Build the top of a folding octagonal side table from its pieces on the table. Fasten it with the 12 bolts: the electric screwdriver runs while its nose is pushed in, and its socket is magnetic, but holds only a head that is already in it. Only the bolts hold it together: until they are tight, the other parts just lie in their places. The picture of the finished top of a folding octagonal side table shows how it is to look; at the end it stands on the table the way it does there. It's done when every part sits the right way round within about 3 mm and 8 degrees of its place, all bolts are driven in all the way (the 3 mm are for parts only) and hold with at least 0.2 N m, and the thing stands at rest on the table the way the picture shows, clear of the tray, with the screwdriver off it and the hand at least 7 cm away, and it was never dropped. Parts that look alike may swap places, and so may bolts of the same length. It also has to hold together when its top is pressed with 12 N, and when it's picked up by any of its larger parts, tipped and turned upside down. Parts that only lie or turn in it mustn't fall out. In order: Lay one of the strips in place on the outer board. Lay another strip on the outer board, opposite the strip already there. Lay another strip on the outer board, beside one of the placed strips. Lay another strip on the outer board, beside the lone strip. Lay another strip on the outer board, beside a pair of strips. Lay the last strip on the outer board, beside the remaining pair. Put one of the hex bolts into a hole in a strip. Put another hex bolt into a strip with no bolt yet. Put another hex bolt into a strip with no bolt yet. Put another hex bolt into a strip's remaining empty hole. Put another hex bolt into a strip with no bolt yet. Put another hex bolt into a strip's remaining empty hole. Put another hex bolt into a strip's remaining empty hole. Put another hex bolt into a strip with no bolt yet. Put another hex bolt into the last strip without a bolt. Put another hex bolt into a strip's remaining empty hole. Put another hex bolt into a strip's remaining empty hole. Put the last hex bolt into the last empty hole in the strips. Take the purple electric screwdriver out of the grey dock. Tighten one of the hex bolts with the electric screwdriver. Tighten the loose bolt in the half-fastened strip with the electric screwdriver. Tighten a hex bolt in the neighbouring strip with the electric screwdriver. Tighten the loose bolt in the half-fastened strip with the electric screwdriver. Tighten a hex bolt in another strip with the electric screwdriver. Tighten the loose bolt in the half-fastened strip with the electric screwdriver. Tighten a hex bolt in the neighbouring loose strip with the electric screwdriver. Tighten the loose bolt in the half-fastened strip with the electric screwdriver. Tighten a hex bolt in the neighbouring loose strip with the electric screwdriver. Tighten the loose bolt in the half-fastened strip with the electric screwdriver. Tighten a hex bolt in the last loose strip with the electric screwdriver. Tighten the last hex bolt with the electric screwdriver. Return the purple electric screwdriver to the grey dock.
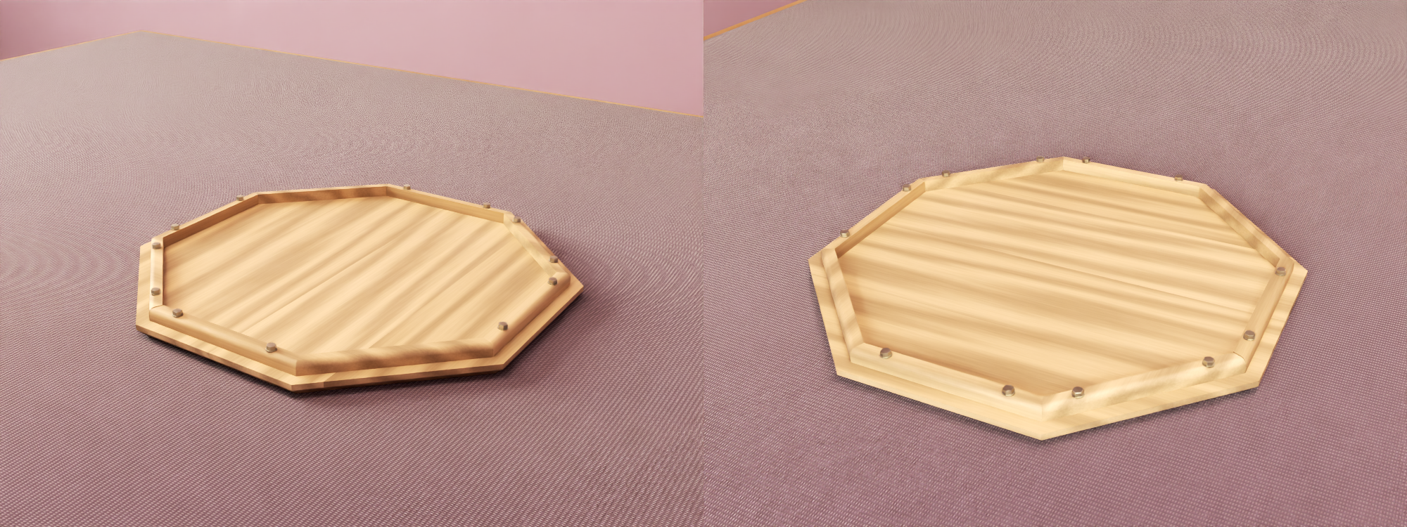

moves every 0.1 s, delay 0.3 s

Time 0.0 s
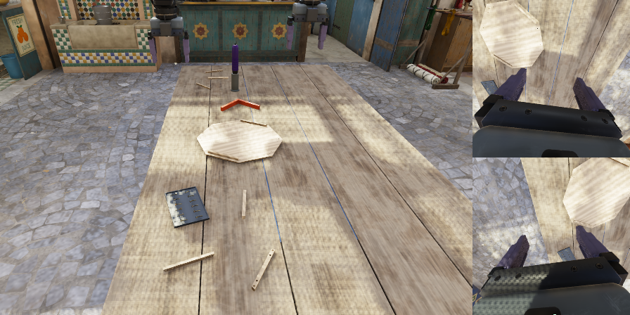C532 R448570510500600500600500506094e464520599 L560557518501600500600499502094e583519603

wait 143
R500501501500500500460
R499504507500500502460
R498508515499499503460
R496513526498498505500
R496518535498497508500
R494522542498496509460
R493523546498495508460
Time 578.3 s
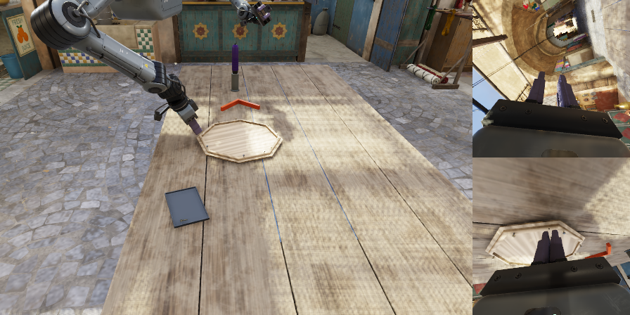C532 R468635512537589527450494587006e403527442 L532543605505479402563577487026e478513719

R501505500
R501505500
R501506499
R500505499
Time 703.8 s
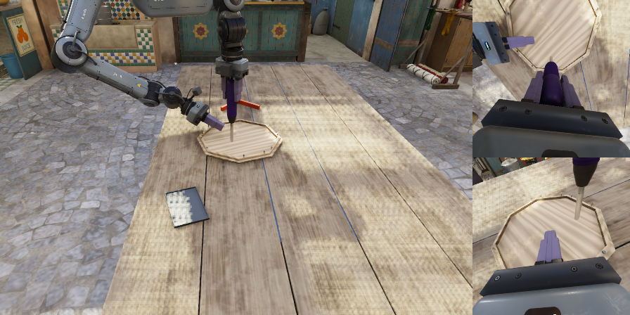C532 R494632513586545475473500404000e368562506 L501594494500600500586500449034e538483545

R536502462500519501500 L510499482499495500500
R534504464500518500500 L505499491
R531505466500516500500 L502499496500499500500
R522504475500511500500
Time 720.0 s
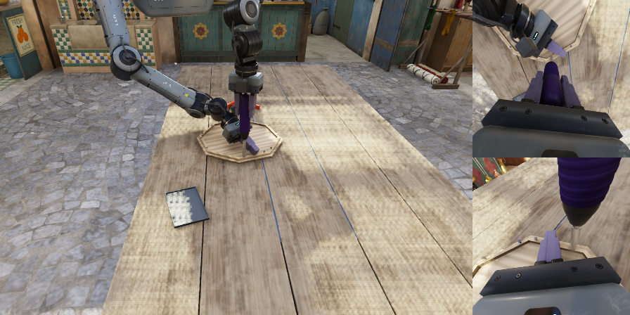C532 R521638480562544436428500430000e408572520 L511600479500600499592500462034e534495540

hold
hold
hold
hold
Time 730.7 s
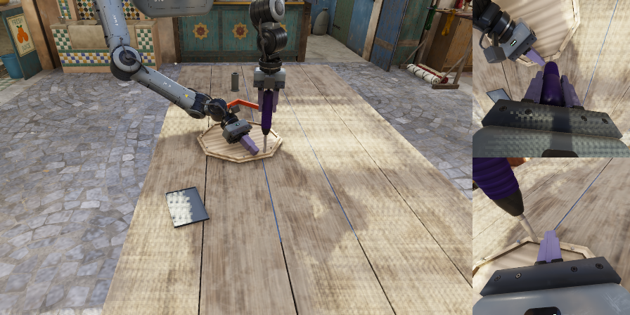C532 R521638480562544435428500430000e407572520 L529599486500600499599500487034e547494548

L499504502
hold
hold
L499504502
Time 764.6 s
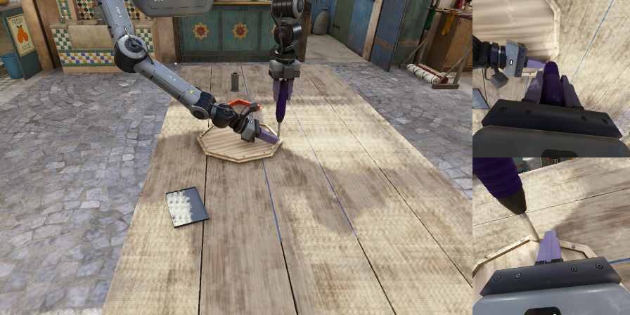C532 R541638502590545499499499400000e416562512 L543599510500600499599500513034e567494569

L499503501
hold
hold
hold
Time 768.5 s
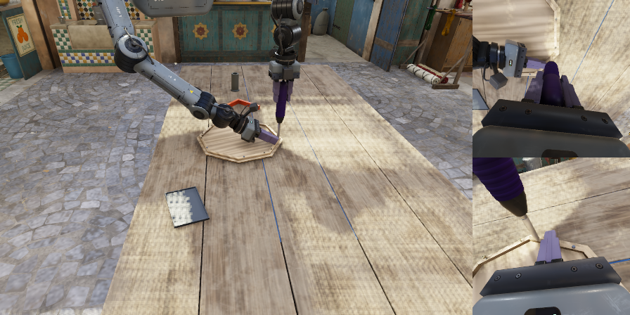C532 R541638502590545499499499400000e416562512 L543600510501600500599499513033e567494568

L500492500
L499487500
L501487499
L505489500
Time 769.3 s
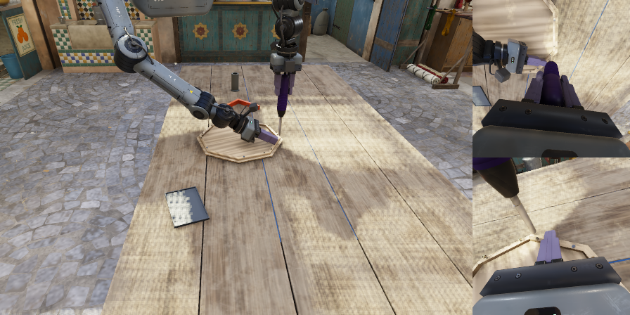C532 R541638502589545499499499400000e416562512 L545593510501600499599499513033e568491571

R503484521500503500500 L511497509500512500500
R504488532500505500500 L500499512500514500500
R505495540500505500500 L489502513500512500500
R505501541500505500500 L480504510500508500500
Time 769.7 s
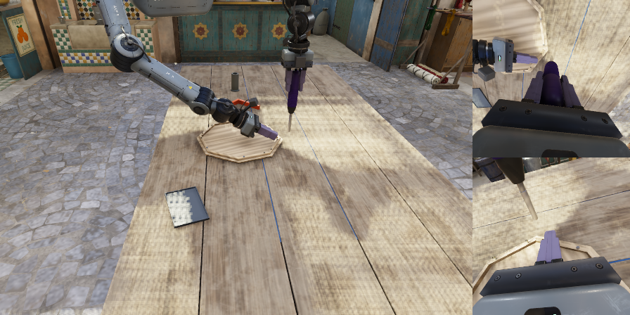C532 R541634505589546498498499400000e413561510 L554591512501600499600499503033e570489575

R503504533500505500500 L478504506500504500500
R501505521500503500500 L482502503500502500500e496498494
R501504511500502500500 L488501501
R501501504 L495500500
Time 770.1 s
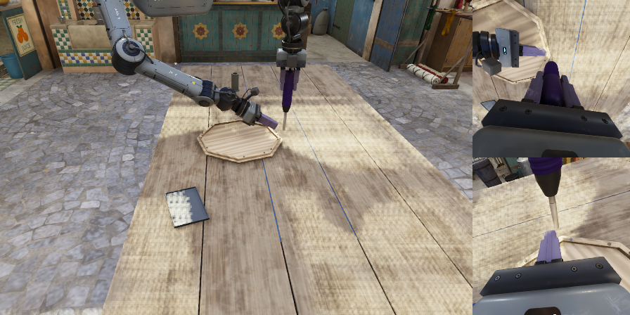C532 R543632522588546491490500401000e413565513 L548592517500600499599499488033e571489578

R501500502
L500499500
hold
hold
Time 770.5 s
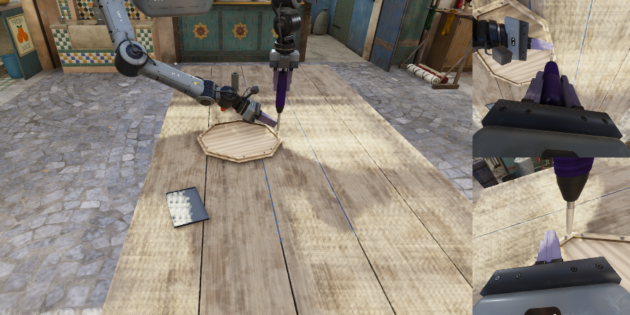C532 R543633527588546488487499401000e414567517 L544593518500600499599499487033e570488576

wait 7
R500501500
R500502500
R499504500
R499505500
R498506500
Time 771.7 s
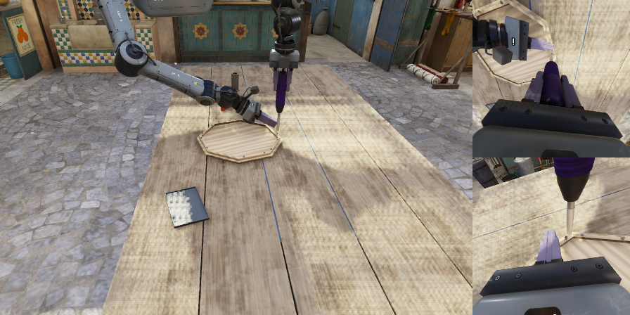C532 R543634527588546488487499401000e414567517 L544593517500600499599499487033e570488576

R499507500
R499506500
R500504501
R500504501
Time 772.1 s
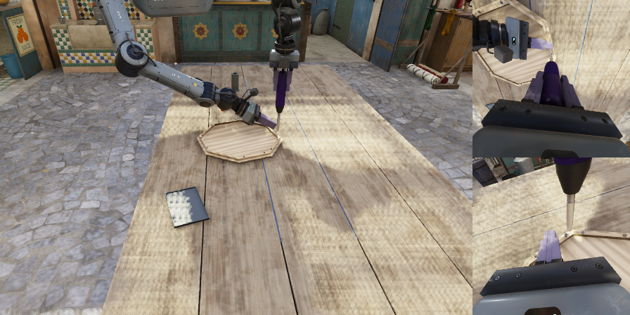C532 R543636527588546488487500401000e414568518 L544593518500600499599499487033e570488576

R499503500
R499502500
R499503500
hold
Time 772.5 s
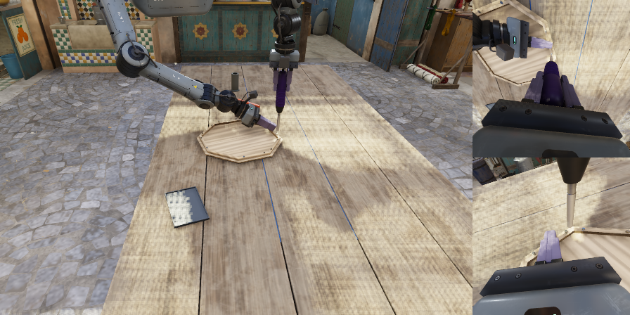C532 R542638527588546488487499401000e414569519 L544593517500600499599499487033e570488576

hold
hold
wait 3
R498503500
R498504500
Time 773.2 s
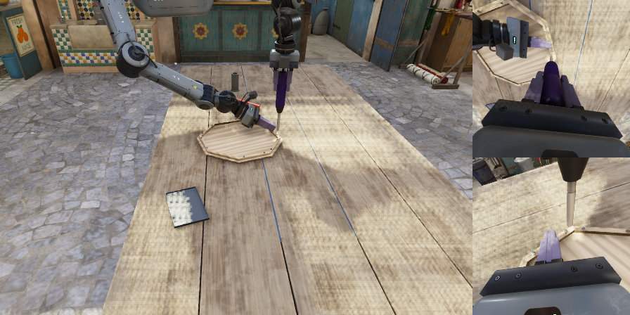C532 R542638527588545488487500401000e414569520 L544593517500600499599499487033e570488576

hold
hold
R498504501
hold
hold
hold
hold
hold
R498505500
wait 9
L499500501
L499502502
L500504503
L500504504
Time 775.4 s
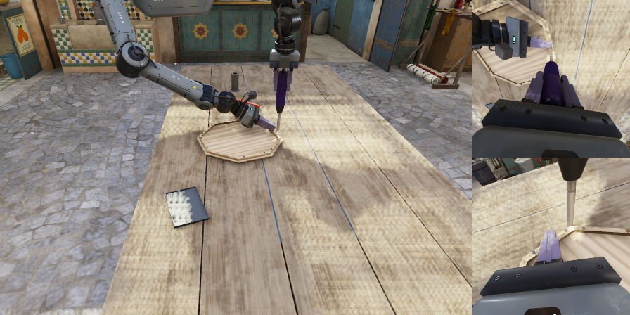C532 R542638527589545488487500401000e414569520 L544593517500600499599499487033e570488576

L499503504
L500503503
L500504501
L500503500
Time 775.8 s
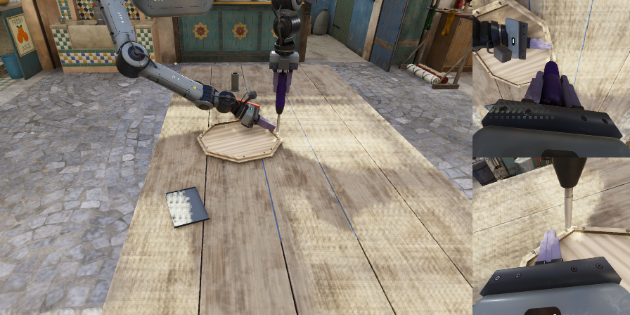C532 R542638527589545488487500401000e414569520 L544595519500600499599499487033e571489576

L500501500
L500501500
hold
L499502501
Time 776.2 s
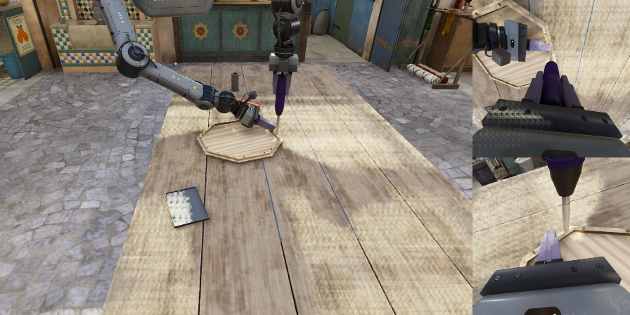C532 R542638527589545488487500401000e414569520 L544597519500600499599499487033e571491576

L499503501
hold
L500502501
hold
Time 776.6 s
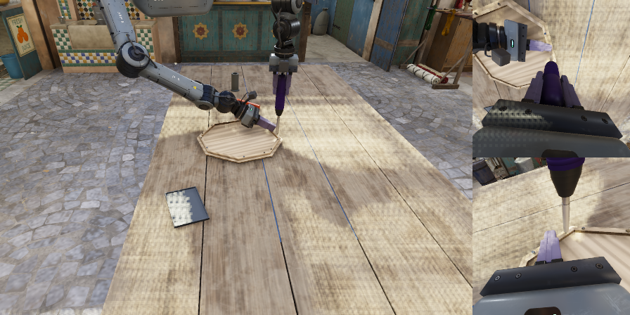C532 R542638527589545488487500401000e414569520 L544597519501600499599499487033e571491576

L500503501
hold
hold
hold
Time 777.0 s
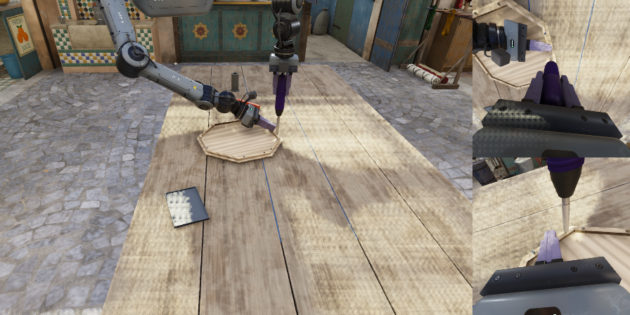C532 R542638527589545488487500401000e414569520 L544597519500600499599500487033e571491576

hold
L499502500
hold
hold
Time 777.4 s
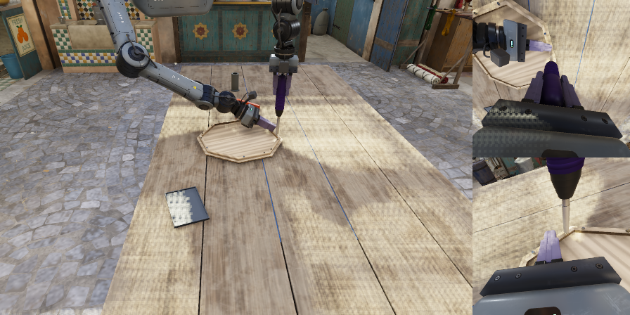C532 R542638527589545488487500401000e414569520 L544598519500600499599500487033e571491576

L499502501
hold
L499503501
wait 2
L499503501
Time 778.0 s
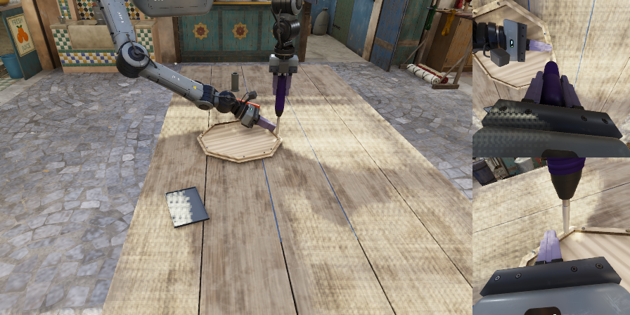C532 R542638527589545488487500401000e414569520 L544598519500600499599499487033e571491576

hold
hold
L500503501
hold
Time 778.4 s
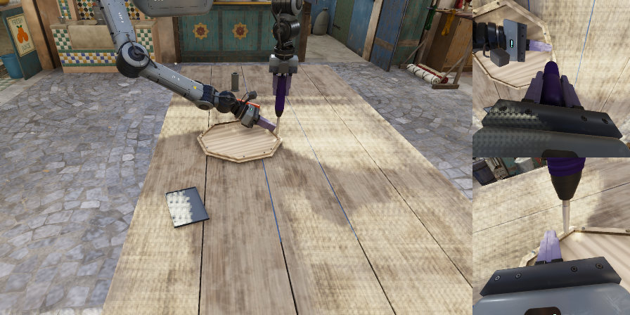C532 R542638527589545488487500401000e414569520 L544598519500600499599499487033e571491576

hold
L499503501
hold
hold
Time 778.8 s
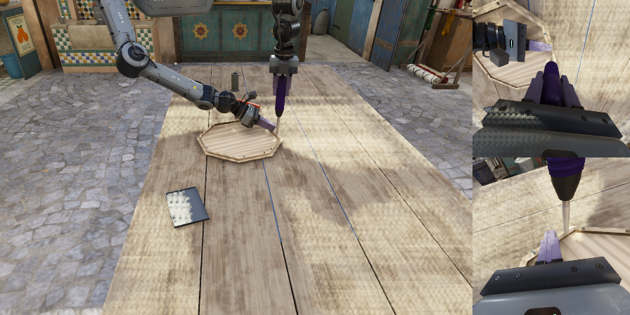C532 R542638527589545488487500401000e414569520 L544598519500600499599500487033e571491576

hold
hold
hold
hold
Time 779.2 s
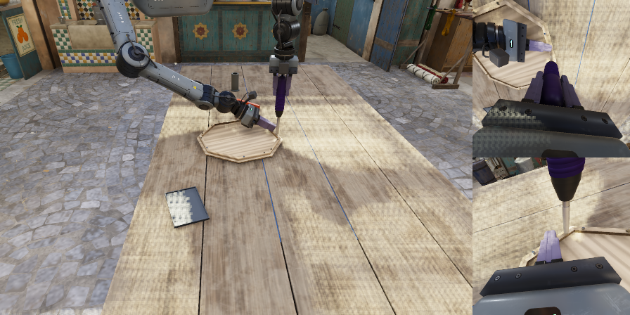C532 R542638527589545488487500401000e414569520 L544598519500600499599500487033e571492576

hold
hold
hold
hold
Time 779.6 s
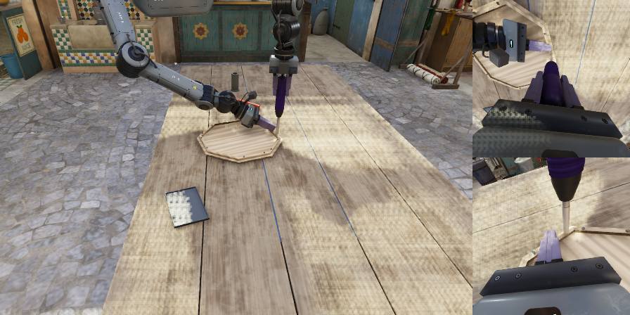C532 R542638527589545488487500401000e414569520 L544598519500600499599500487033e571492576

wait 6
L499503501
hold
hold
hold
L500503501
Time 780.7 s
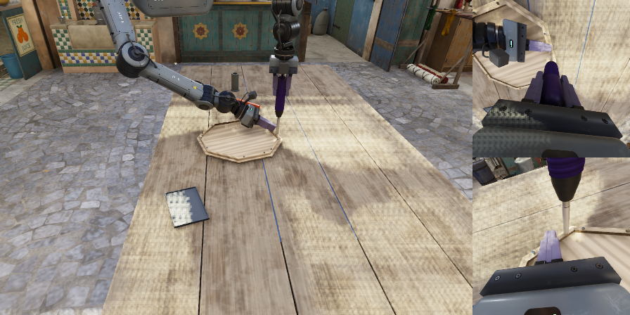C532 R542638527589545488487500401000e414569520 L544599519500600499599500487033e571492576

hold
L499503501
hold
L499503501
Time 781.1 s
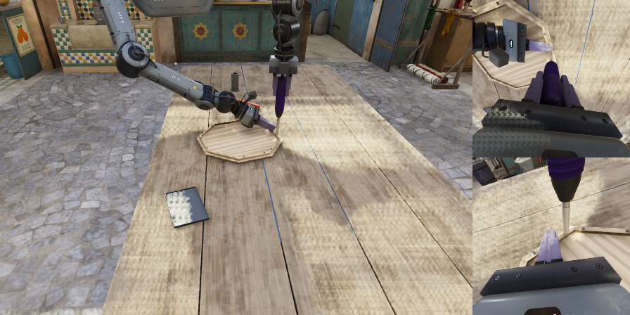C532 R542638527589545488487500401000e414569520 L544599519500600499599500487033e571492576

hold
hold
L499503501
L499504501
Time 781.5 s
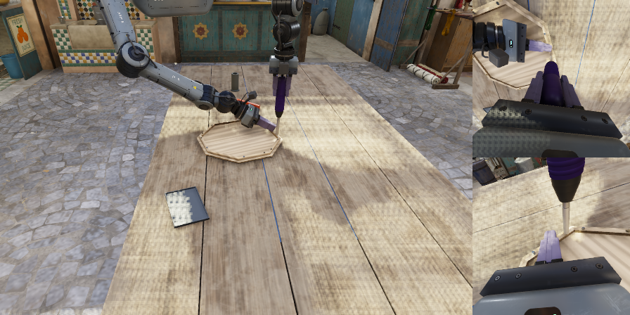C532 R542638527589545488487500401000e414569520 L544599519500600499599500487033e571492576

hold
hold
hold
hold
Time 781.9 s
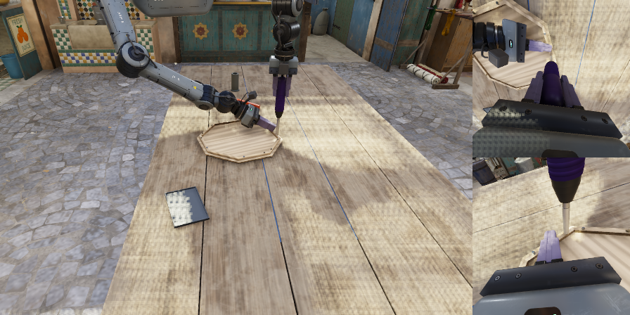C532 R542638527589545488487500401000e414569520 L544599519500600499599500487033e571492576

hold
hold
hold
L499503501
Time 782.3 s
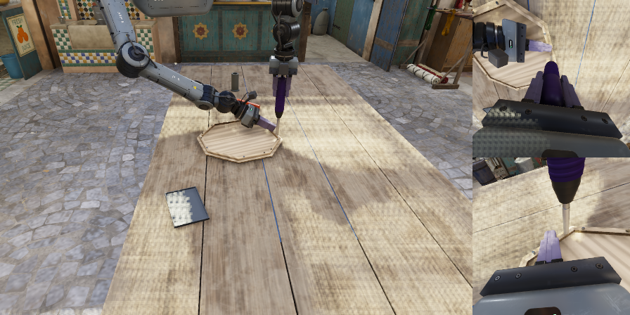C532 R542638527589545488487500401000e414569520 L544599519500600499599500487033e571492576

hold
L499504501
hold
hold
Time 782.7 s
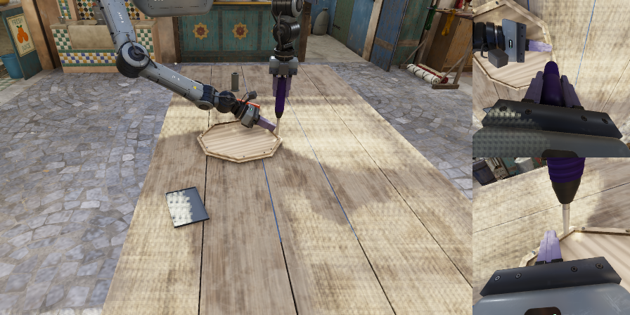C532 R542638527589545488487500401000e414569520 L544599519500600499599500487033e571492576

hold
L500503501e502507501
hold
L500504501
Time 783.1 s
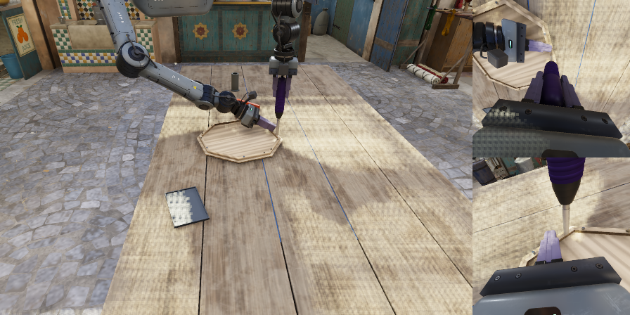C532 R542638527589545488487500401000e414569520 L544600519500600499599500487033e571492575

R498506501
hold
hold
R497505501 L499504501
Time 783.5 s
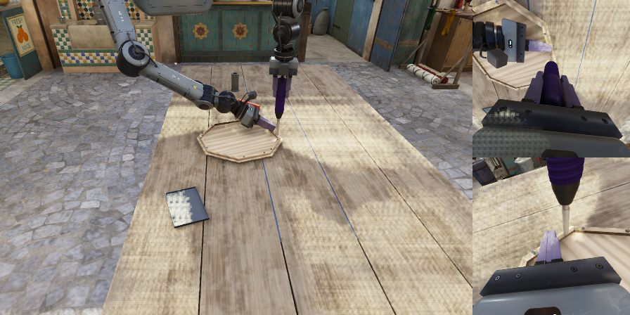C532 R542638527589545488487500401000e414569520 L544600519500600499599500488033e572494576

hold
hold
hold
hold
L499504501
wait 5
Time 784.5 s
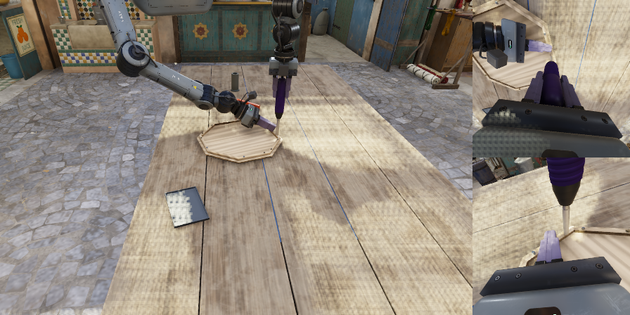C532 R542638527589545488487500401000e414569520 L544600519500600499599500487033e572494576

L499505501
hold
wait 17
L499504501
L499503501
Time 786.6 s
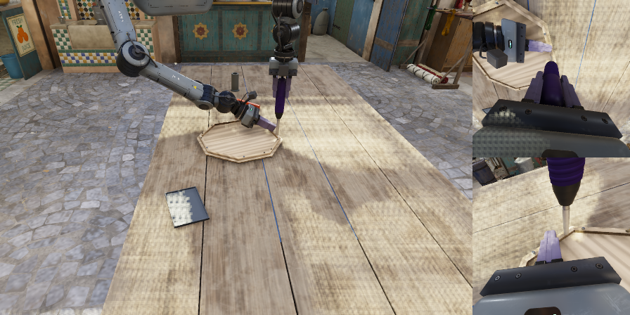C532 R542638527589545488487500401000e414569520 L544600519500600499599500487033e571494576

L499500501
L499496501
L499493501
L499491501
L499487500
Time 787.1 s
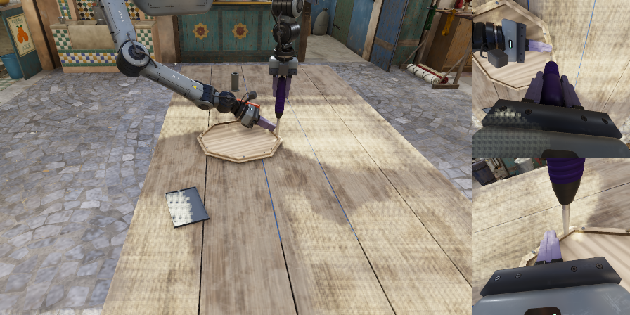C532 R542638527589545488487500401000e414569520 L544599519500600499599499487033e572494576

L501487501
L503486502500499500500
L507480506500498500500
R498506500 L512473511500498500500
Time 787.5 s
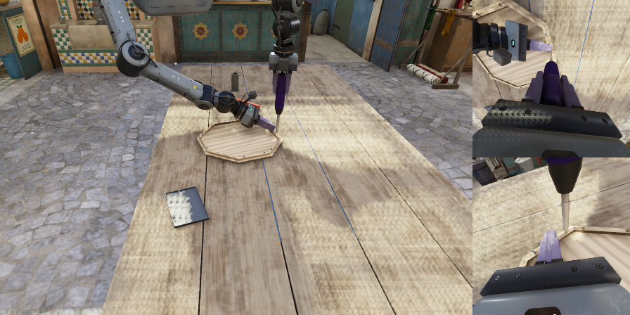C532 R542638527589545488487500401000e414569520 L543595519500600499599499487033e572492577

L518468518500496500500e509484529
L520467524500494500500
L513476528500492500500
R498506501 L500490528501490500500
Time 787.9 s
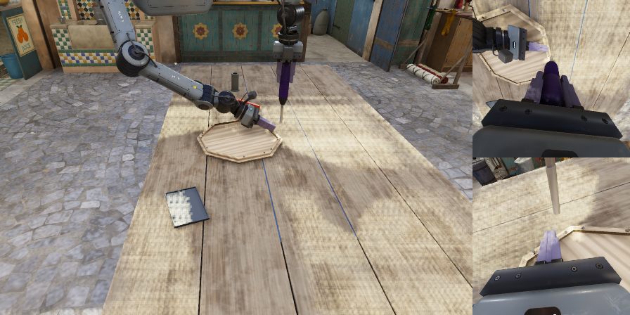C532 R542638527589545488487500401000e414569520 L548585523501600498599499490033e574488583

L484506521501490500500
L473519513500492500500
L470529507500494500500e498509483
L473532503500495501500
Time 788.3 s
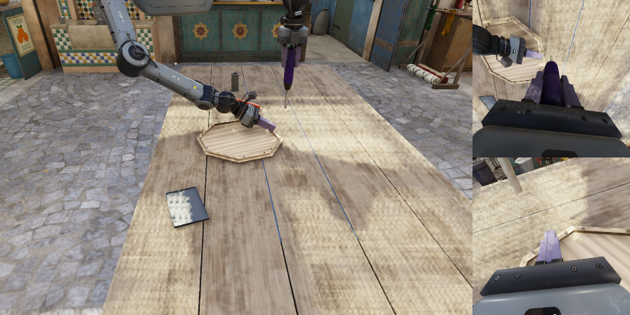C532 R542638527589545488487500401000e414569520 L551578535501600499600499503033e578485597

L481525501
L489515501500499500500
L495506501
L498502500
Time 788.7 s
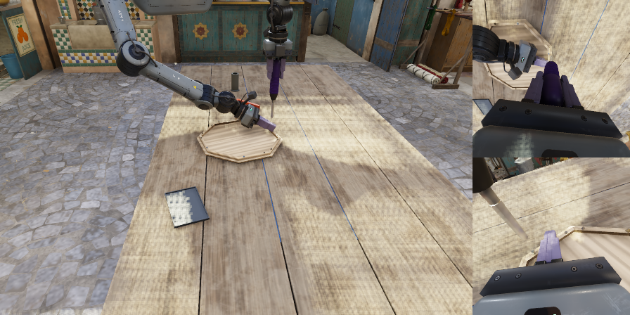C532 R542638527589545488487500401000e414568521 L539590538501600499599500512033e578489591

hold
hold
hold
hold
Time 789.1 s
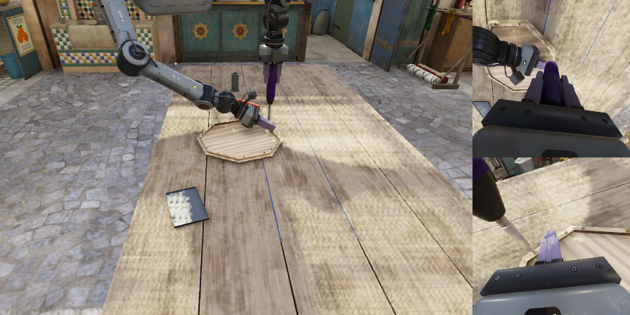C532 R542638527589545488487500401000e414568521 L537593538501600499599499513033e577492588

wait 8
L500501500
L500503500
L499505500
L499505499
L500504499
L500503500
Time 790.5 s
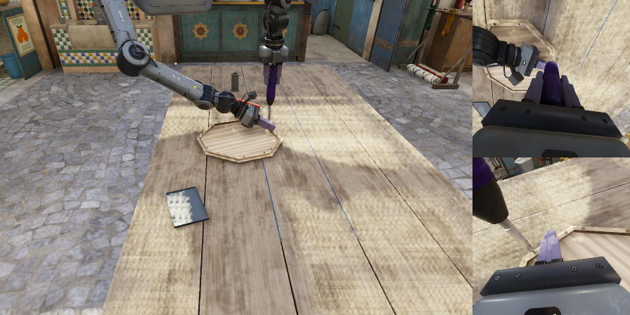C532 R542638527589545488487500401000e414568521 L537595538501600499599499513033e577492588

L499502500
L499501500
L500501500
L500501501
